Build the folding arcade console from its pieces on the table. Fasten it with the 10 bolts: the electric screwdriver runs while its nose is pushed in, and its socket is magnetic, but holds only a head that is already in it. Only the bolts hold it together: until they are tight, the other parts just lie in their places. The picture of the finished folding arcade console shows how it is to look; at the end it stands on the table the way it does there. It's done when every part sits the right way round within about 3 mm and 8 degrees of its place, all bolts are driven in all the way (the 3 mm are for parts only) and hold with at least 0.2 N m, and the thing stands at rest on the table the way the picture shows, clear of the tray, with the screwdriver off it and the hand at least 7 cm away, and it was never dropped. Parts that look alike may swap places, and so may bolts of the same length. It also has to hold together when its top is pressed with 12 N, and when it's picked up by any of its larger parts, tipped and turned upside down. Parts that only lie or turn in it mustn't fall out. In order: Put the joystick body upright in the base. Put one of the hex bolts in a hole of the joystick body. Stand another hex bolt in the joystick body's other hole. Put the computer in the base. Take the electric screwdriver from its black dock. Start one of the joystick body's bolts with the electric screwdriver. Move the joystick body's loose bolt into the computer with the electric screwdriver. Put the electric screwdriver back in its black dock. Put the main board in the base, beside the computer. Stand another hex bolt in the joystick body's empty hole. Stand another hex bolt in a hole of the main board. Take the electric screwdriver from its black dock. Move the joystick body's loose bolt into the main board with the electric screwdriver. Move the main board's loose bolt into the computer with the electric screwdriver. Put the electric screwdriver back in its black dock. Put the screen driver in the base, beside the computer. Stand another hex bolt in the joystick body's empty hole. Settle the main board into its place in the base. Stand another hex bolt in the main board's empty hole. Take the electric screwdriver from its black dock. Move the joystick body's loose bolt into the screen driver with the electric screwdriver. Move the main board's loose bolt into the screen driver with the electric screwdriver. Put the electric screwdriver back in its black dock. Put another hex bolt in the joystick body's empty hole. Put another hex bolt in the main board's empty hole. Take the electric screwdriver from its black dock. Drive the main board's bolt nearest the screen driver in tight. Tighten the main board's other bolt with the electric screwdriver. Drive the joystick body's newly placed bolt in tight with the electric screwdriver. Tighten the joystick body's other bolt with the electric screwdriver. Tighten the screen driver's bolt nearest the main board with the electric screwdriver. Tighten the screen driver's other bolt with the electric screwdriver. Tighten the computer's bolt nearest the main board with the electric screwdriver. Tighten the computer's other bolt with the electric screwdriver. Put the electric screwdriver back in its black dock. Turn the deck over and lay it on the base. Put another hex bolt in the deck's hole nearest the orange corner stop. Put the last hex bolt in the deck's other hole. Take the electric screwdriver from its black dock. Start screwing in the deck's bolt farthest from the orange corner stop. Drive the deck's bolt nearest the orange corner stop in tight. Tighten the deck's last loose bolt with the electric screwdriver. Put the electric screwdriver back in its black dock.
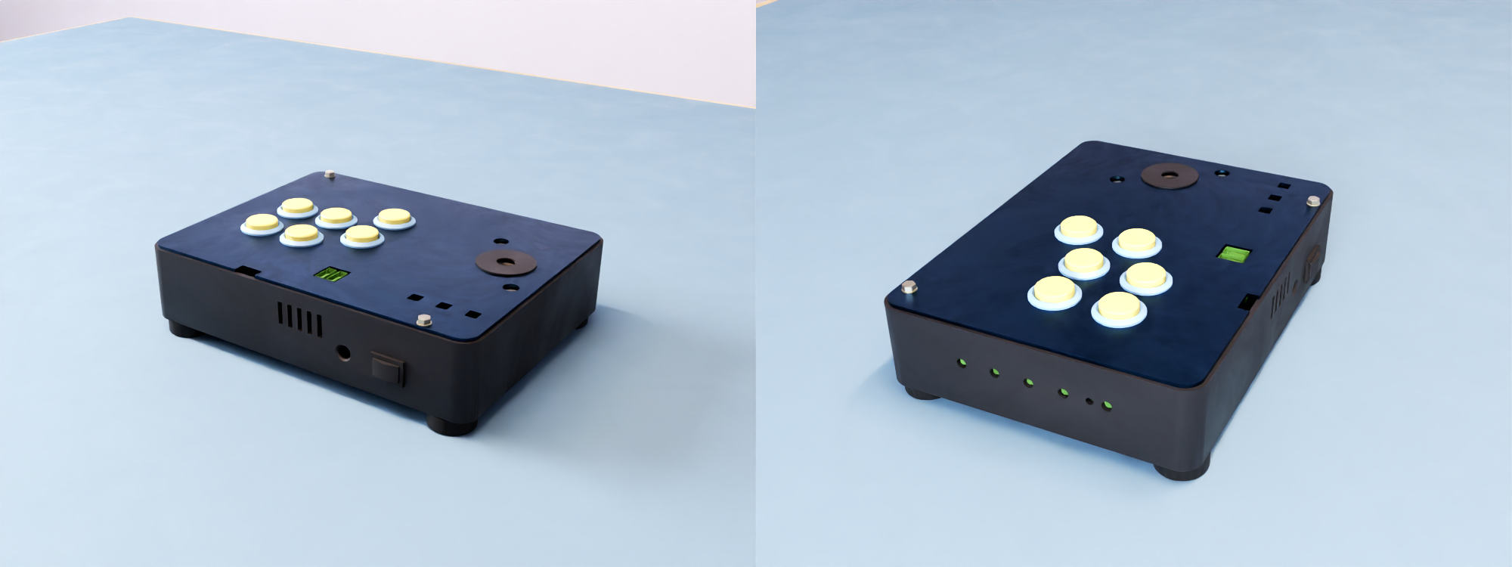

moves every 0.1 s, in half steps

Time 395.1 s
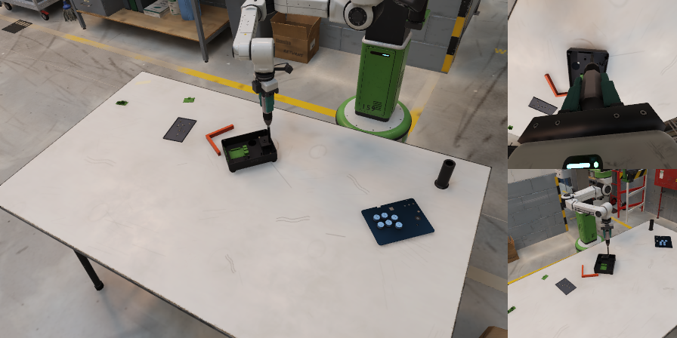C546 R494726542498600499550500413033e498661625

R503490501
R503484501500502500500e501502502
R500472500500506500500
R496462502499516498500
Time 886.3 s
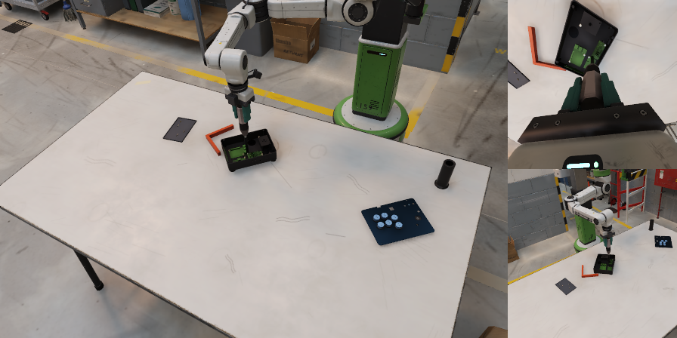C546 R472727531500600499579500439033e490662611

R496468496500506500500
R481462485500516500500
R468464476500528500500
R460478471500536500500
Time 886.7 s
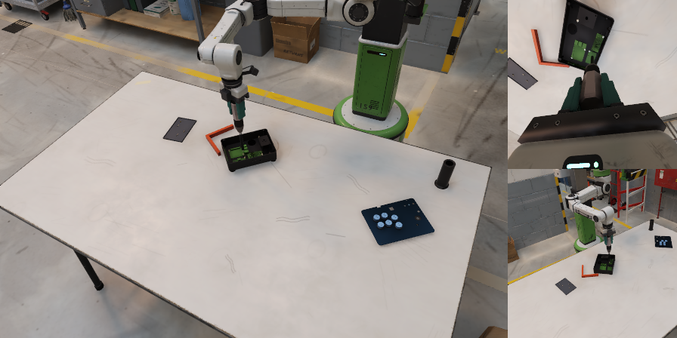C546 R467720527500600500569500428033e489658608

R458494470500536500500
R462500474498532501500
R470500481499524503500
R481504489501514502500
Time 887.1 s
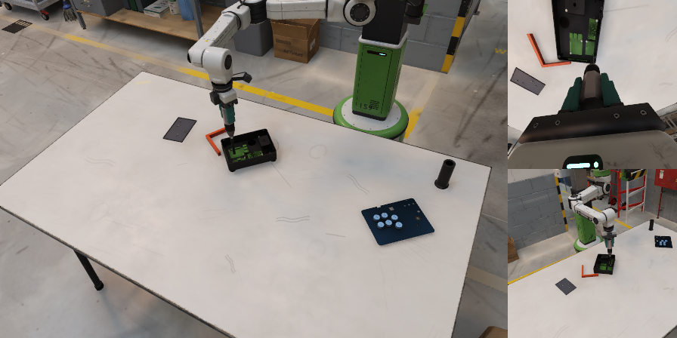C546 R459721522499600500553500415033e488658601

R490508494500508500500
R497504499
hold
hold
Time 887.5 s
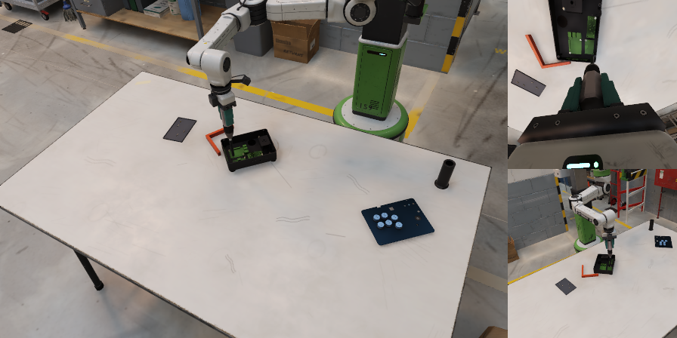C546 R459722522500600499551500414033e488659599

hold
hold
hold
hold
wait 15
